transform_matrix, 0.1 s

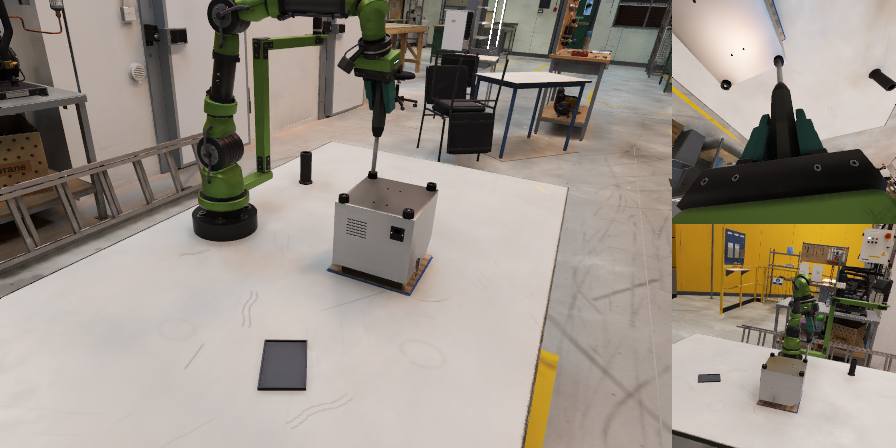R 363 145 355, 6 35 -94, -99 16 0, 33. Camera 752 -830 563, -40 80 -45, 88 47 5
matrix: -0.154 -0.986 0.059 0.363 -0.924 0.165 0.346 0.145 -0.351 -0.001 -0.936 0.355; gripper: 0.033

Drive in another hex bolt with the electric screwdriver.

matrix: -0.155 -0.986 0.057 0.362 -0.923 0.165 0.347 0.145 -0.352 0.001 -0.936 0.354; gripper: 0.000
